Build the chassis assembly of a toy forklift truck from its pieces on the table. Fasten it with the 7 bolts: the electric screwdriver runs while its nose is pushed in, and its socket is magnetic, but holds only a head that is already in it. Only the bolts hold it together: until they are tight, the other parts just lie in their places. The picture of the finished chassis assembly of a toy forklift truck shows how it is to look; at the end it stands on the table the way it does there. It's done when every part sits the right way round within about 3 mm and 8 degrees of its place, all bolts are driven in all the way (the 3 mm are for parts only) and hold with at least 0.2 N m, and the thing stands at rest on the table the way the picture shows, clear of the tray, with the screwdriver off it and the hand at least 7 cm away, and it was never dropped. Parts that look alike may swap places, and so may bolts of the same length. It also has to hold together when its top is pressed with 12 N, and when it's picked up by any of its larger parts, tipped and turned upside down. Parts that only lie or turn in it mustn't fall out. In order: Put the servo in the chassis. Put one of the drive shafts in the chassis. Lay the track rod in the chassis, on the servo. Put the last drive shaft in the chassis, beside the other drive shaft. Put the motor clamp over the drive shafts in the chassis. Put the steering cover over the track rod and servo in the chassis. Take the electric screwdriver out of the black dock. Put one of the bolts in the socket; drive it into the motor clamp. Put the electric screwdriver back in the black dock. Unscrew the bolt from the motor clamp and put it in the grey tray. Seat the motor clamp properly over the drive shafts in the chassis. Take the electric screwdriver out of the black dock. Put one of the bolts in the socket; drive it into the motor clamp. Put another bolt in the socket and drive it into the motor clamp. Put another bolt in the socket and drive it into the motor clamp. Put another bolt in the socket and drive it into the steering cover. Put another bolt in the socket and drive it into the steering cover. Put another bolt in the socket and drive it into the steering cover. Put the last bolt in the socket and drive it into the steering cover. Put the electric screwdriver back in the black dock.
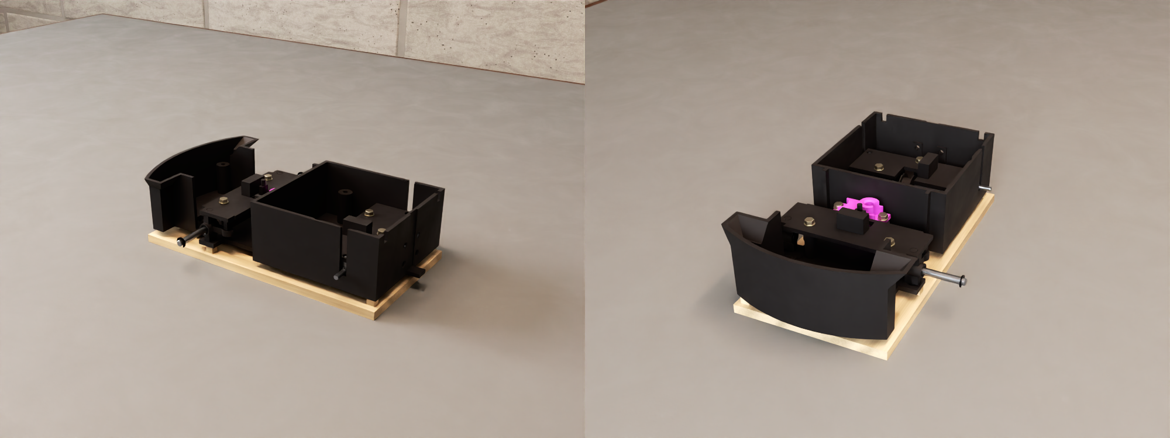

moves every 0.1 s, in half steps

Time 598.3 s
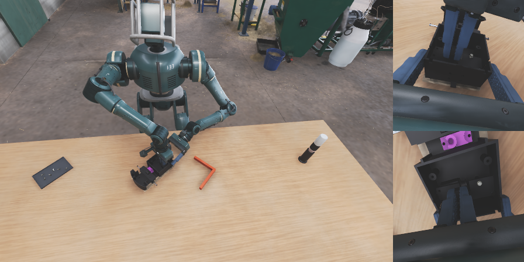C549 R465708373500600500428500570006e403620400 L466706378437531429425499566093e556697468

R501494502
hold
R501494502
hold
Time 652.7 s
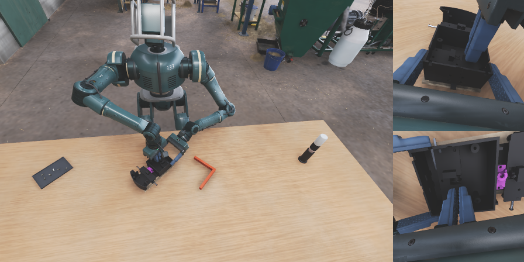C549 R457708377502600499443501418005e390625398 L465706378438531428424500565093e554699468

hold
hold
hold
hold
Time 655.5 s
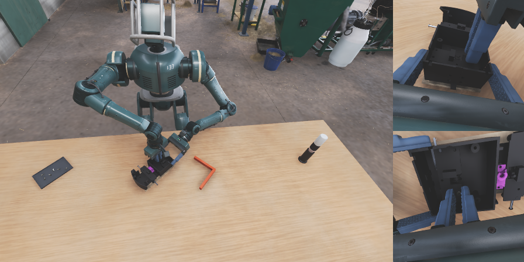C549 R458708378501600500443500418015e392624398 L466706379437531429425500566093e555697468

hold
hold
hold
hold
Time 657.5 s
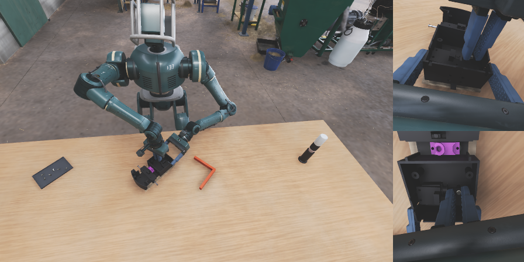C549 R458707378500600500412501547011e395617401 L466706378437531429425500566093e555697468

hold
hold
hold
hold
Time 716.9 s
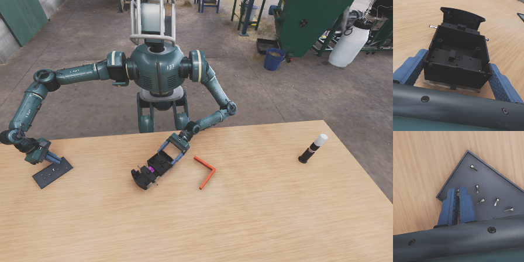C549 R337711371537593505515500401006e324641440 L466706378437531429425500566093e555697468

R499504498
R499506498
R499506498
R500506500
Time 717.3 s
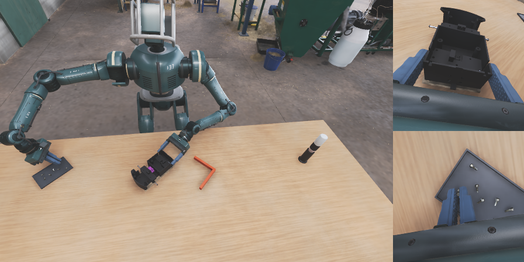C549 R337712370537593505515500401006e324641439 L466706378437531429425500566093e555697468

R500506500
R499504498
R499504498
R501504497
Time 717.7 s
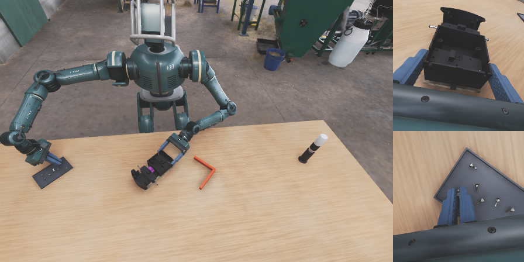C549 R336713370537593505515500401006e324642439 L466706378437531429425500566093e555697468

R501506497
R500506500
R500506500
R500504500
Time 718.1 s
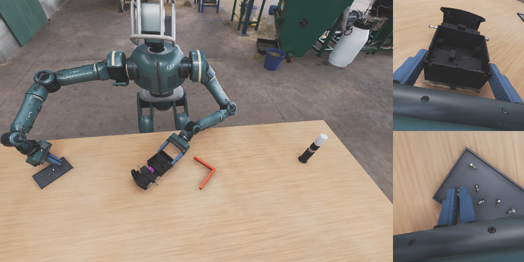C549 R337714370537593505515500401006e324642439 L466706378437531429425500566093e555697468

R500502500
hold
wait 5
R500500500500498500514
R500500500500498500507
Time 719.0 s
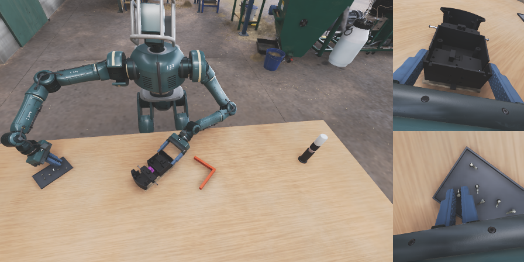C549 R337714370537593506515500401010e324642439 L466706379437531429425500566093e555697468

hold
hold
hold
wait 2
R496492497
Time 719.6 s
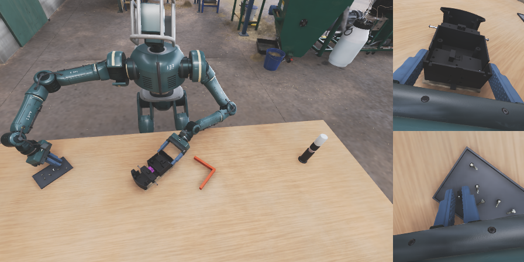C549 R337714370537593506515500401013e324642439 L466706379437531429425500566093e555697468

R492484497
R492476497499500507500
R493474499497500515500
R496472500496500522500
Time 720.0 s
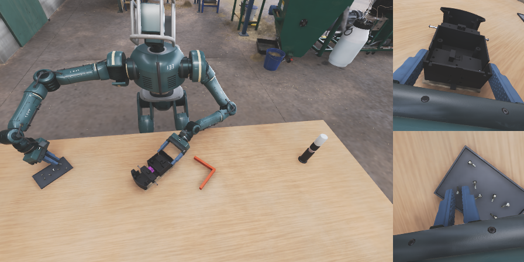C549 R335710370534594505516500401013e323641440 L466706379437531429425500566093e555697468

R496470500496500527500
R497470499496500531500
R496472500496500531500e496486509
R495474498496500527500
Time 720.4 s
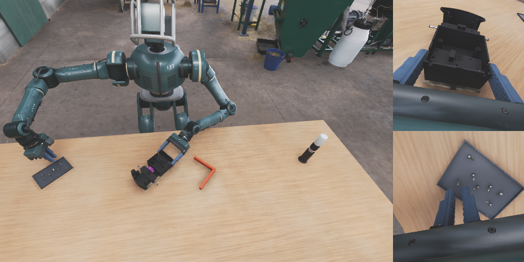C549 R334704370513599502516500401013e322639443 L466706379437531429425500566093e555697469

R497478499495500521500
R500490500497500513500
R499496498
hold
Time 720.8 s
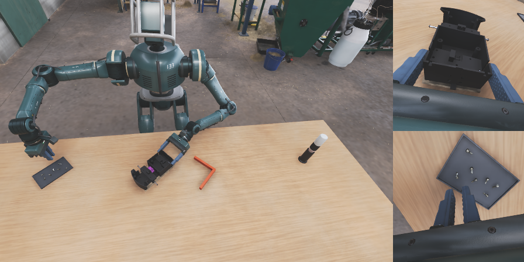C549 R334700370500600499515499401013e322638444 L466706379437531429425500566093e555697469

hold
hold
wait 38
R503500501500502500500
R516500501500508500500
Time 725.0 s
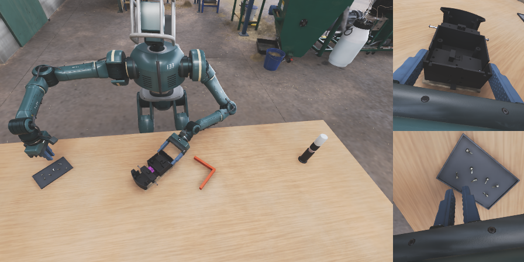C549 R334700370500600500515500401013e322638444 L466706379437531429425500566093e555697469

R531498500500516500500
R550498501500526500500
R563496504500534500500
R567496504500536500500
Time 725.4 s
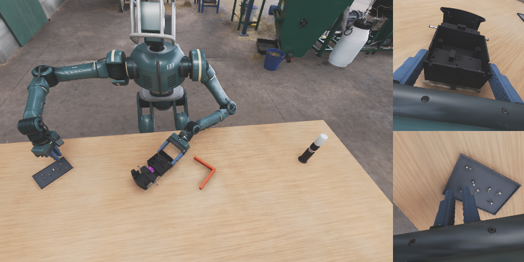C549 R344699370500600499497499400013e323637442 L466706379437531429425500566093e555697469

R568496501500536500504
R567496499502536499500
R565496500501536497497
R568496501499538498500
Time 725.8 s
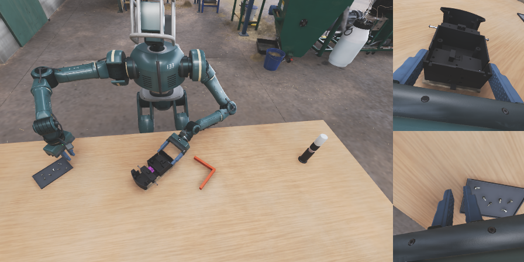C549 R358698370501600500470500405014e325636437 L467706379437531429425500566093e555697469

R566498502500536500500e516486474
R566498502500536500500
R568498501500536500500
R569498503500536500500
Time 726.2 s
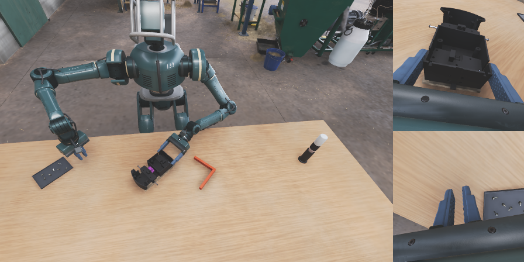C549 R373698371500600499445500416014e329634431 L466706379437531429425500566093e555696469

R569496503500536500504
R566496502499536498500
R566498502499538498500e530486466
R566498502502538499500
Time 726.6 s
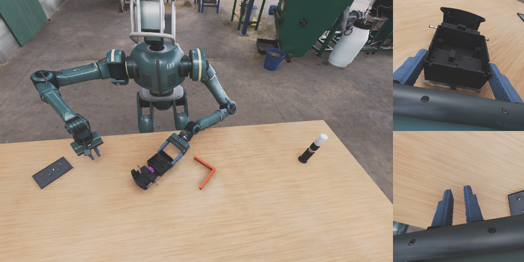C549 R388697371500600499425500434018e335632424 L466706379437531429425500566093e555696469

R569496503500536500500
R566498502500536500500
R566498502500536500500
R566498502499536498503
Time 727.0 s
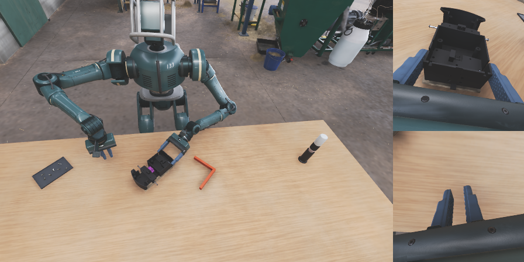C549 R401697371500600500411500454018e343630416 L467706379437531429425500566093e555696469

R566496502499536498500
R566496502500536500500e547486469
R568498501500536500496
R568500501500536500500
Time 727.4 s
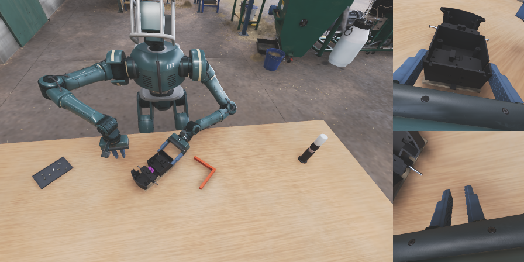C549 R417696372500600499401500483018e353628409 L466706379437531429425500566093e555696469

R567500504500536500500
R567498504499536498500
R569496503499536498500
R569496503502538499500
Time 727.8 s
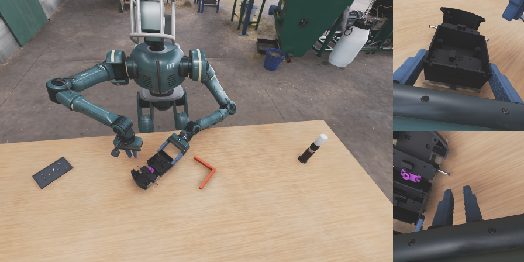C549 R430695372500600499400500507017e364627403 L466706379437531429425500566093e555696469

R567496504502538499500e561490482
R567498504500536500500
R567496504498536501500
R566496502499536498500
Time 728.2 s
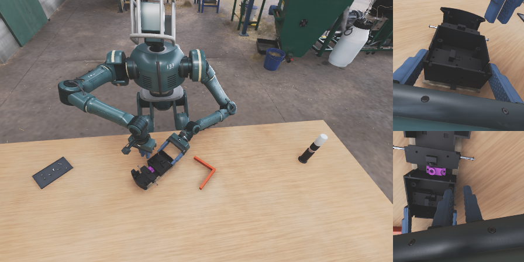C549 R445695373500600500406500534017e378625400 L466706379437531429425500566093e555697469

R564496503499536498500
R564496503500534500500
R566496502500534500500
R555498501500528500500
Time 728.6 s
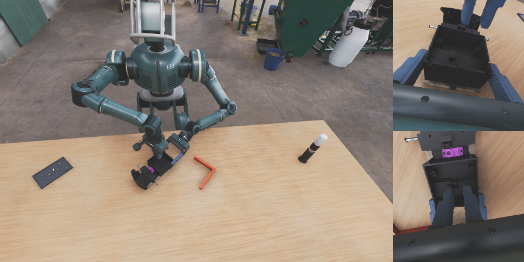C549 R461694374500600500420500561017e391625398 L466706379437531429425500566093e555697469

R538498500500520500500
R520500499499512498500
hold
hold
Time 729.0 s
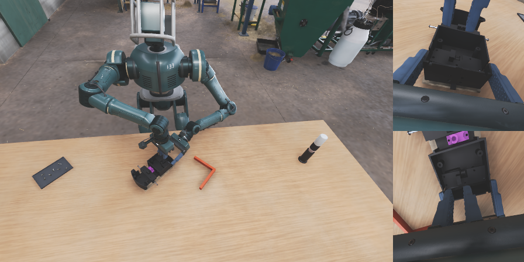C549 R466693374500600499427500568017e396625398 L466706379437531429425500566093e555697469

hold
R500500500
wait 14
R500508500
R500518500499502498500
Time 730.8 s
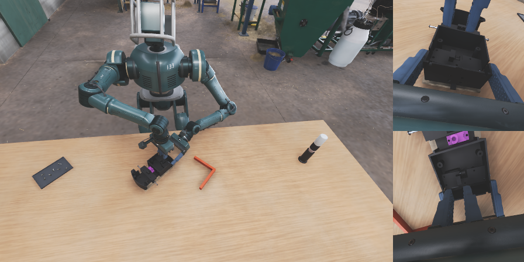C549 R466693374500600499427501568017e396625398 L466706379437531429425500566093e555697469

R499528498
R499534498499502498500
R501536497
R501534497
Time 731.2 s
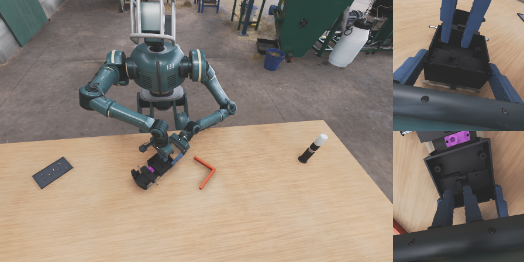C549 R466701373501600499428502569017e396629397 L467706379437531429425500566093e555697469

R500532500
R500526500
R500518500
R500508500
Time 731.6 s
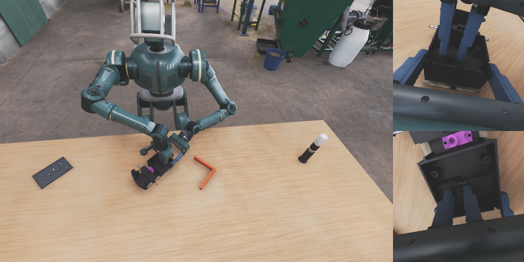C549 R466706373501600499428502569017e396632397 L466706379437531429425500566093e555697469

hold
hold
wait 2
R500502500
R500504500
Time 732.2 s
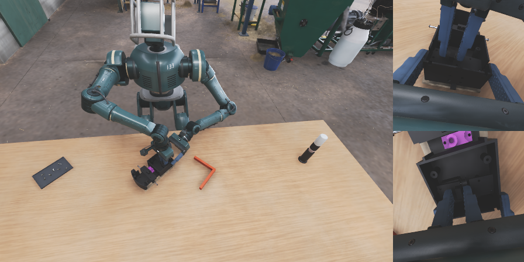C549 R466707374501600499428502569017e396632397 L467706379437531429425500566093e555697469

R500506500
R500506500
R500508500
R500508500
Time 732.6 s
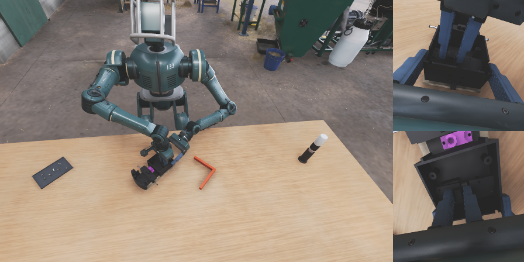C549 R466708374501600499428502569017e396632397 L467706379437531429425500566093e555697469

hold
hold
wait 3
R500500500500502500494
hold
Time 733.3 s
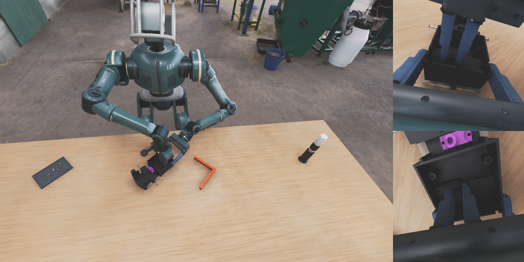C549 R466708374501600499428502570011e396633397 L467706379437531429425500566093e555697469

R500500500498500501495
R499500498500500500497
R500500500500500500497
hold
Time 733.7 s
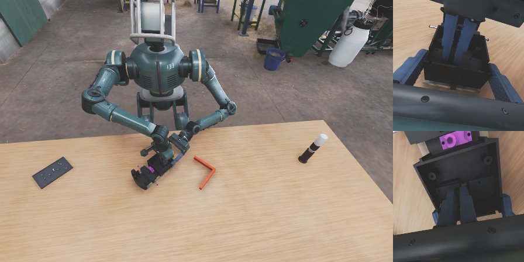C549 R466708374501600498428502570007e396633397 L467706379437531429425500566093e555697469

hold
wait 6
R500500500500496500500
R501498502501494502500
R502496504502492504500
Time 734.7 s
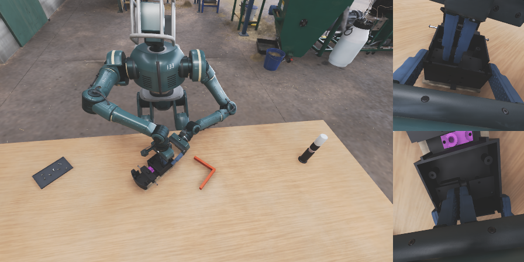C549 R466708374500600498426501567007e397632397 L467706379437531429425500566093e555697469

R501496502502494504500
R500498500
R500500500502498499500
hold
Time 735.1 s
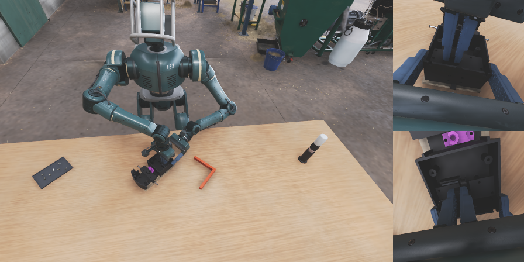C549 R466708374500600499424500565007e397632397 L467706379437531429425500566093e555697469

R500500500500500500500
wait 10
R500502500
R500504500
R500506500
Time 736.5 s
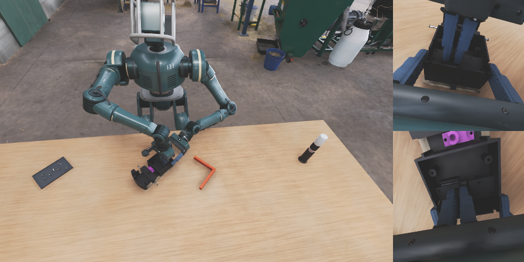C549 R466708374500600499424500566007e397632397 L467706379437531429425500566093e555697469

R500506500
R500506500
R500506500
R500506500
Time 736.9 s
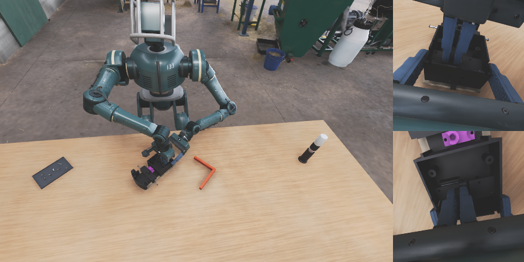C549 R466709374500600499425500566007e398633397 L467706379437531429425500566093e555697469

R500500500 L500500500
hold
hold
hold
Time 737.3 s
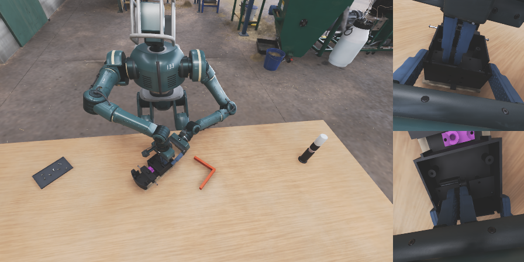C549 R466709374499600499424500566007e398633397 L467706379437531429425500566093e555697469

hold
hold
hold
R500500500500500500508
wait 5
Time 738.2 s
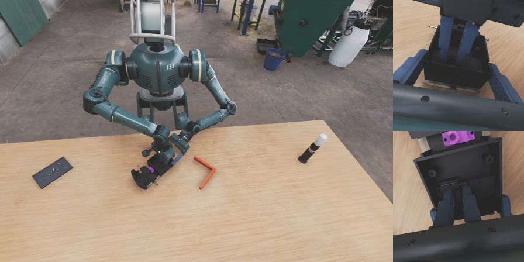C549 R466709374499600499424500566015e398633397 L467706379437531429425500566093e555697469

R500496500
R500488500
R500476500
R498466501
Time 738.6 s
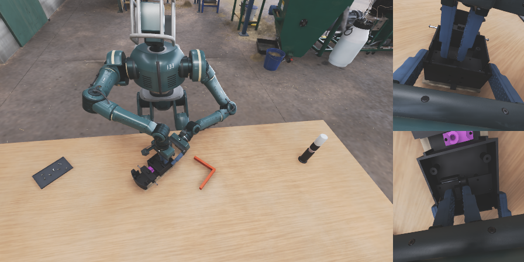C549 R466705374499600499424500566015e397632397 L467706379437531429425500566093e555697469

R497456499
R499450498
R502454499
R502466499
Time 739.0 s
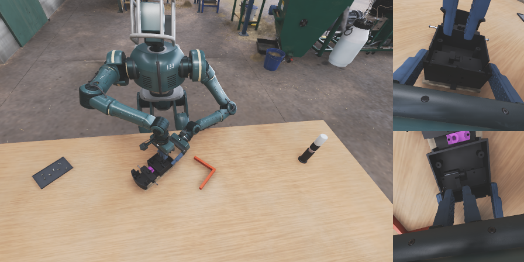C549 R466695374500600499424500565015e396627398 L467706379437531429425500566093e555697469

R499480498
R499492498
hold
hold
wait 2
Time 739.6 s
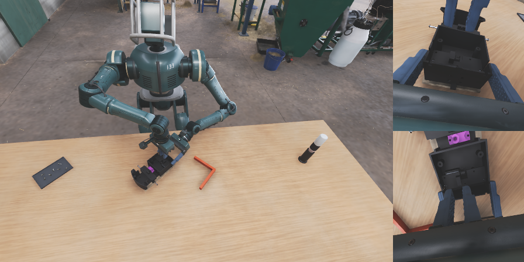C549 R466693374499600499424500566015e396625398 L467706379437531429425500566093e555697469

hold
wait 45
L500500500500500500517
hold
hold
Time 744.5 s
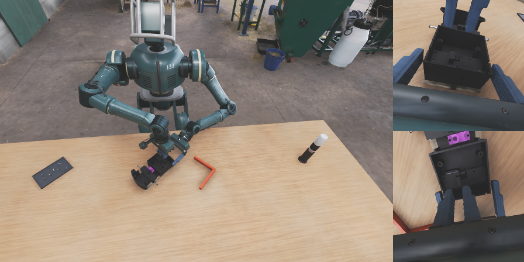C549 R466693374499600499424500566015e396625398 L467706379437531429425500566105e555697469

hold
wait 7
R500496500 L501498502
R500482500 L506494508
R492472502 L512490514e507500519
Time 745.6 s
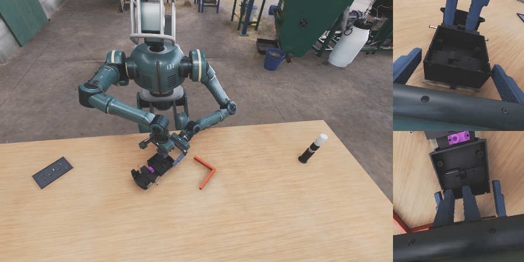C549 R466692374499600499424500566015e396625398 L467705379437531429425500566110e556696469

R467470510 L516486519
R442474519500500500503 L518484522e515496524
R423484526 L518476522
R415490528 L516466519
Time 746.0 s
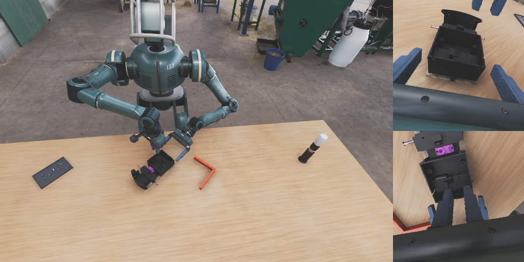C549 R458687377500600499424500566018e384621400 L470702383437531429425500566110e559695474

R409492529500500500495 L515450515
R408492527 L512442514
R411492528503500501500 L511438512
R414492529 L509440513
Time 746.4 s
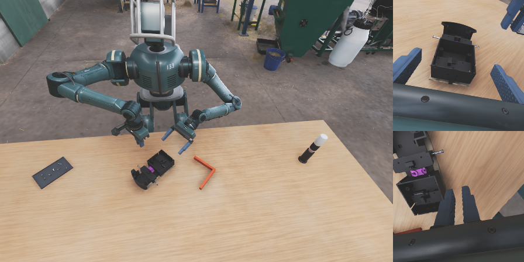C549 R438685383500600499424501566013e364620405 L473691387437531429425500566110e563691474

R413494532 L511440512
R413494532e419502549 L511444512e519470488
R411494528500500500503 L509454509
R413492527 L506468503
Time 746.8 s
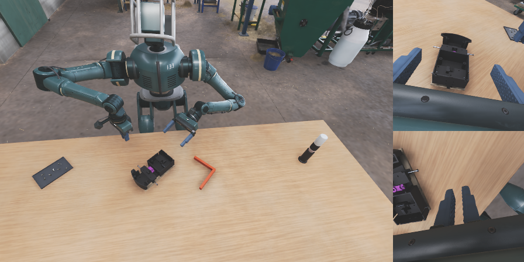C549 R417683391500600499424501566013e346621416 L476678389437531429425500566110e567685472

R421494525501500502497 L501484502
R431494524
R450496517
R469496509
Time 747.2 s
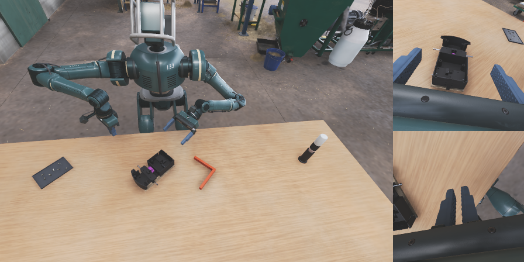C549 R402682396500600499425501566010e334625427 L476676390437531429425500566110e567685471

R484498504
hold
hold
hold
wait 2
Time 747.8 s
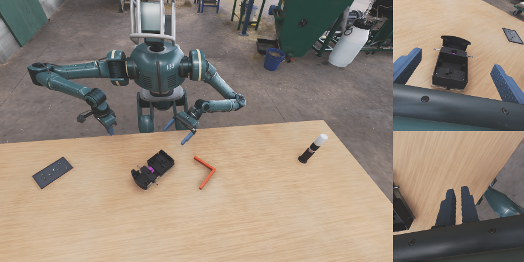C549 R400682396500600499424500565010e332626429 L476676390437531429425500566110e567685471

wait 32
L502502499499500498500
L501504497500502496500
L502508495500504491500
L503512494499504485500
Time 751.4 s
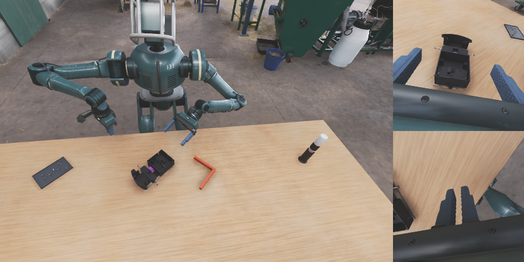C549 R400682396500600499424500566010e332625429 L477677389437534430426504567110e568684470

L505516493498506479500
L506518490498508474500
L510522488498510470500
L513522486499512467500e510464472
